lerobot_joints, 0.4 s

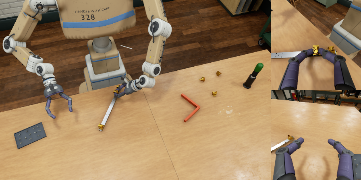R joints 4 46 -24 117 -8 -41 141, 497 -301 141, 87 16 -47, 17 -98 0, 69, tips 0 -43 146, 0 43 146. L joints 80 0 -141 49 1 56 145, 381 3 41, -40 -61 -68, -82 58 -4, 10, tips 0 15 145, 0 -12 145. Torso joints 508. Base. Camera 1153 -128 1131, -56 18 -81, 29 96 1
{"right_j1.pos": 4.5, "right_j2.pos": 45.9, "right_j3.pos": -23.7, "right_j4.pos": 117.0, "right_j5.pos": -7.7, "right_j6.pos": -41.3, "right_j7.pos": 141.1, "right_grip.pos": 55, "right_thumb_x.pos": 0.0, "right_thumb_y.pos": -43.1, "right_thumb_z.pos": 146.0, "right_index_x.pos": 0.0, "right_index_y.pos": 43.0, "right_index_z.pos": 146.3, "left_j1.pos": 79.7, "left_j2.pos": 0.2, "left_j3.pos": -140.9, "left_j4.pos": 48.9, "left_j5.pos": 0.5, "left_j6.pos": 55.9, "left_j7.pos": 144.8, "left_grip.pos": 8, "left_thumb_x.pos": 0.0, "left_thumb_y.pos": 14.6, "left_thumb_z.pos": 145.3, "left_index_x.pos": 0.0, "left_index_y.pos": -12.5, "left_index_z.pos": 145.2, "t1.pos": 507.9, "forward.pos": 0.0, "left.pos": 0.0, "turn_left.pos": 0.0}

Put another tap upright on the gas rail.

{"right_j1.pos": 4.4, "right_j2.pos": 45.9, "right_j3.pos": -23.8, "right_j4.pos": 117.0, "right_j5.pos": -7.6, "right_j6.pos": -41.2, "right_j7.pos": 141.0, "right_grip.pos": 55, "right_thumb_x.pos": 0.0, "right_thumb_y.pos": -43.2, "right_thumb_z.pos": 146.0, "right_index_x.pos": 0.0, "right_index_y.pos": 43.3, "right_index_z.pos": 146.3, "left_j1.pos": 80.5, "left_j2.pos": -0.5, "left_j3.pos": -141.8, "left_j4.pos": 49.7, "left_j5.pos": -0.5, "left_j6.pos": 54.4, "left_j7.pos": 145.0, "left_grip.pos": 0, "left_thumb_x.pos": 0.0, "left_thumb_y.pos": 5.6, "left_thumb_z.pos": 141.7, "left_index_x.pos": 0.0, "left_index_y.pos": 0.3, "left_index_z.pos": 139.4, "t1.pos": 507.9, "forward.pos": 0.0, "left.pos": 0.0, "turn_left.pos": 0.0}
